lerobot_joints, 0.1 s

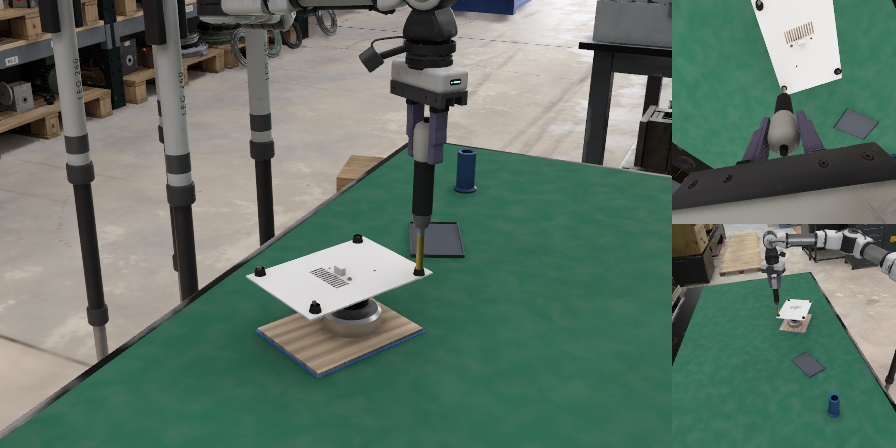R joints 73 101 -88 70 -83 95 118, 736 -384 284, 1 -4 -100, -87 50 -3, 35. Torso joints 678. Base. Camera 1157 -1436 670, -43 81 -40, 88 47 -1
{"j1.pos": 72.9, "j2.pos": 100.9, "j3.pos": -88.2, "j4.pos": 70.3, "j5.pos": -82.9, "j6.pos": 94.7, "j7.pos": 117.6, "grip.pos": 31, "t1.pos": 678.0, "forward.pos": 0.0, "left.pos": 0.0, "turn_left.pos": 0.0}

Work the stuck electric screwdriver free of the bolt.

{"j1.pos": 72.6, "j2.pos": 100.6, "j3.pos": -88.0, "j4.pos": 68.6, "j5.pos": -82.3, "j6.pos": 95.0, "j7.pos": 116.3, "grip.pos": 22, "t1.pos": 677.9, "forward.pos": 0.0, "left.pos": 0.0, "turn_left.pos": 0.0}
